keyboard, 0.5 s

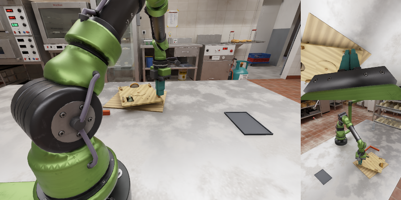R 43 254 624, 1 100 0, 57 0 -82, 6. Camera 314, -1 43 90, 100 1 0

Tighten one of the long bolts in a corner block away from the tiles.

> d1 f1 s5 e42
